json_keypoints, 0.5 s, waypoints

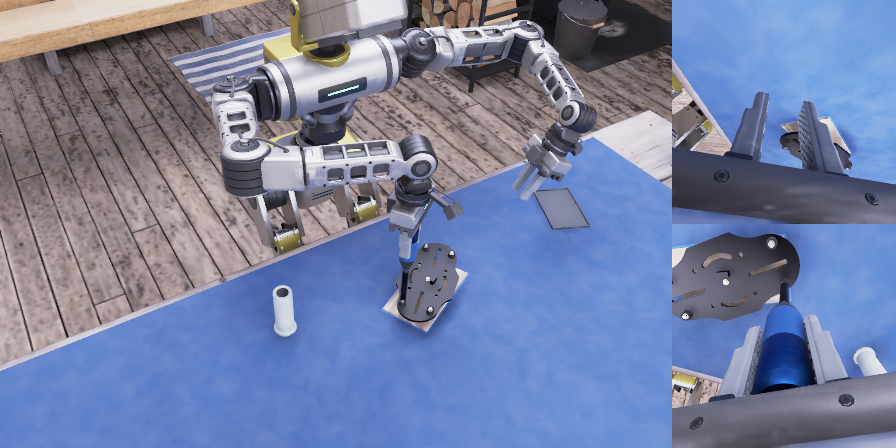R 455 -45 977, 1 1 -100, 57 -82 0, 34. L 352 346 882, -10 -45 -89, 98 -22 0, 26. Base. Camera 1171 -601 1854, -65 36 -68, 48 88 0
{"right": {"points": [453.1, -46.0, 1096.6, 439.1, -23.0, 976.6, 469.9, -67.4, 976.7]}, "left": {"points": [364.1, 400.2, 988.6, 374.2, 340.7, 882.3, 328.9, 350.9, 882.4]}, "base": [0.0, 0.0, 0.000]}

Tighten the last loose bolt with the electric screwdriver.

{"right": {"points": [453.0, -46.1, 1094.6, 448.7, -36.8, 974.6, 460.3, -53.6, 974.6]}, "left": {"points": [363.6, 400.5, 989.0, 373.7, 340.9, 882.7, 328.5, 351.1, 882.8]}}
